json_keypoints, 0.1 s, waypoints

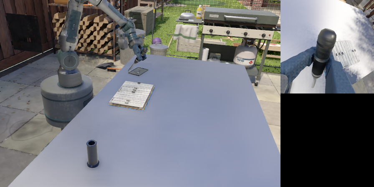R 472 162 173, 51 -44 -74, -46 -87 21, 26. Base. Camera 831 -1269 668, -21 87 -45, 97 26 4
{"arm": {"points": [410.7, 215.0, 261.3, 482.6, 181.8, 168.2, 461.4, 141.6, 177.8]}, "base": [0.0, 0.0, 0.000]}

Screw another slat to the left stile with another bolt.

{"arm": {"points": [394.2, 174.1, 264.6, 458.7, 112.4, 183.8, 445.8, 97.5, 187.3]}, "base": [0.1, 0.8, 0.000]}
